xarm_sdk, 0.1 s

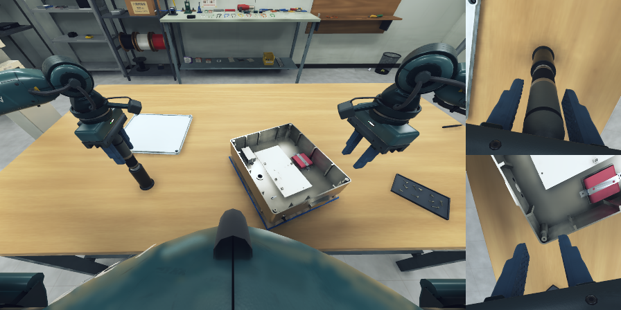R 384 -301 196, 0 0 -100, 99 17 0, 36. L 425 304 166, 0 -1 -100, -100 -1 0, 46. Base. Head 0 48. Camera 108 0 509, 67 0 -74, 0 -100 0
right.set_servo_cartesian([383.8, -300.7, 195.6, -180.0, 0.2, 99.8])
right.set_gripper_position(275)
left.set_servo_cartesian([425.3, 303.6, 166.1, -180.0, -0.4, -89.2])
left.set_gripper_position(355)
base.move(0.0, 0.0, 0.0)
head.move(0.0, 48.0)

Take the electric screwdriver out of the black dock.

left.set_servo_cartesian([425.4, 303.3, 166.1, -180.0, -0.4, -89.3])
left.set_gripper_position(121)
base.move(0.0, -0.2, 0.0)
